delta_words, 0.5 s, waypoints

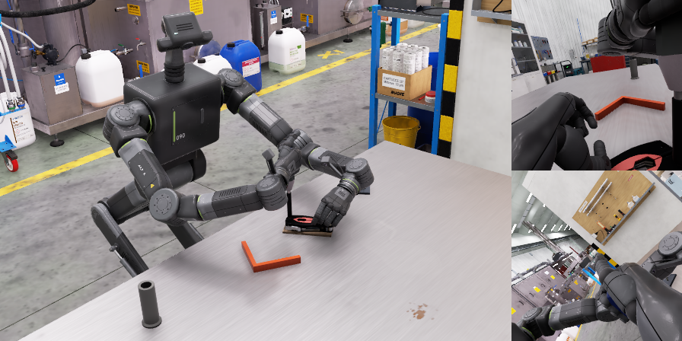R 23 733 1673, -37 -6 93, 92 -15 36, 0, tips 55 100 78, 21 41 78, 5 39 78, -11 38 78, -29 50 79. L 113 927 1535, -60 75 -26, 21 46 86, 11, tips 18 -27 105, 18 -63 108, 6 -43 74, -10 -41 66, -21 -39 60. Base. Camera 973, -2 44 90, 100 5 0

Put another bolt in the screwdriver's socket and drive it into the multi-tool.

R down 3 tipaway 0t501500500i500501497m500503497r500501496l500500500 L down 5 away 1 tipaway 0 open 5t498505501i500500500m500500500r500500500l501500499
